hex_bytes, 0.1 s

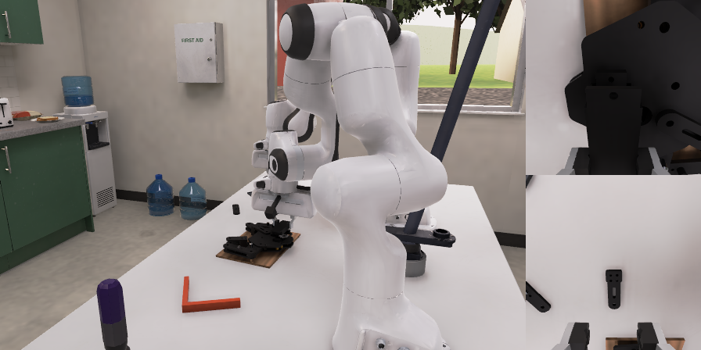R 53 415 1468, 0 100 0, 91 0 -42, 36. L 57 472 1166, 0 100 0, -91 0 42, 31. Camera 545, 0 26 96, 100 1 0

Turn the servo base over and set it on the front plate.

8008008008008008008C07FF800821800800800B75
